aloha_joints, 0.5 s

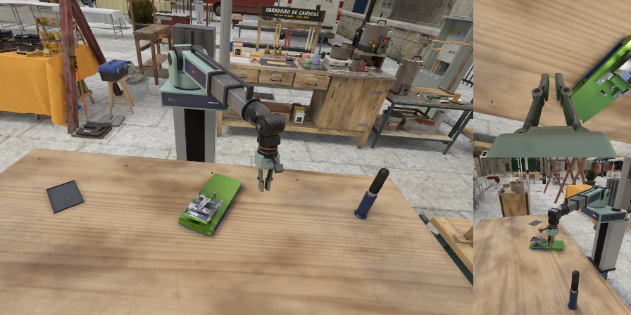R joints -33 85 97 97 -3 -76 15, 636 361 124, 17 5 -99, 31 -95 1, 11. Torso joints 670. Base. Camera 1277 225 686, -82 4 -57, -1 100 8
[-0.572, 1.491, 0.097, 0.097, -0.056, -1.324, 0.268, 0.12, 0.670, 0.000, 0.000, 0.000]

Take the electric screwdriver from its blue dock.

[-0.676, 1.580, 0.127, 0.127, -0.048, -1.444, 0.270, 0.49, 0.670, 0.000, 0.000, 0.000]
